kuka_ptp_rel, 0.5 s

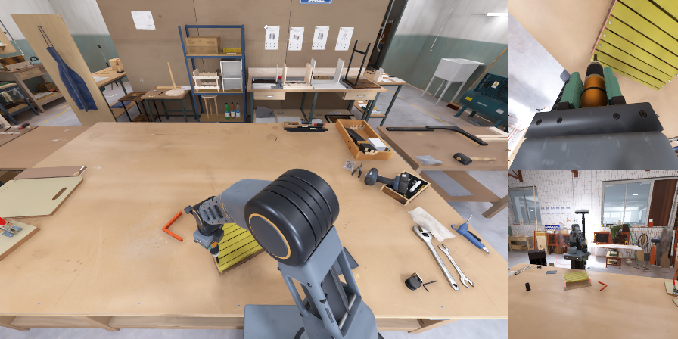R joints -46 25 113 6 33 157, 363 330 1002, 7 15 -99, 91 -42 0, 35. Torso joints 583. Base. Camera 25 167 1620, 76 1 -65, 1 -100 0

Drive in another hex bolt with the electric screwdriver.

PTP_REL {A1 0.06, A2 -0.05, A3 -0.07, A4 0.00, A5 0.12, A6 -0.05}
GRIP(24.4)
